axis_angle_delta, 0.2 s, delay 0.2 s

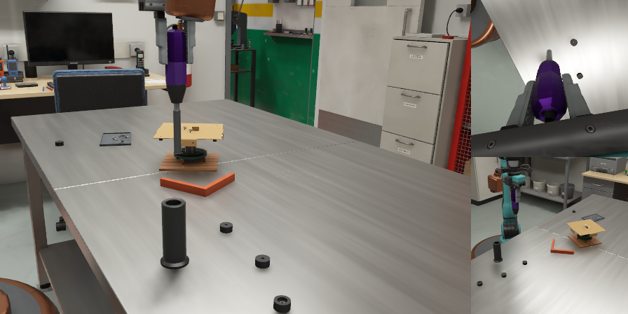R 478 -373 329, 0 -1 -100, 99 -12 0, 34. Base. Camera 155 -1115 398, 49 82 -29, 86 -51 2

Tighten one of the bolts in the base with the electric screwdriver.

position: 5.8 10.4 -0.7; rotation: 0.90 -0.43 0.07 0.4; gripper: 2.4
